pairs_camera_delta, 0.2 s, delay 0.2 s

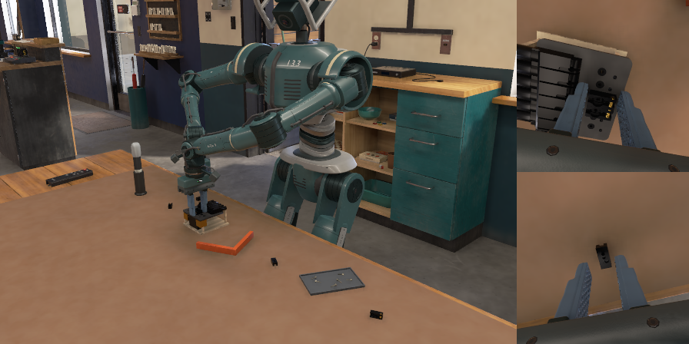R -220 63 1898, 3 94 33, -59 -25 77, 27. L -195 123 1653, 3 94 33, -77 23 -59, 33. Base. Camera 722, -3 -94 -33

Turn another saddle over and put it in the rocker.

R: position x=+1 y=+13 z=+6 | L: position x=-1 y=-9 z=-3 | base forward=+0 left=+0 turn_left=+0.0
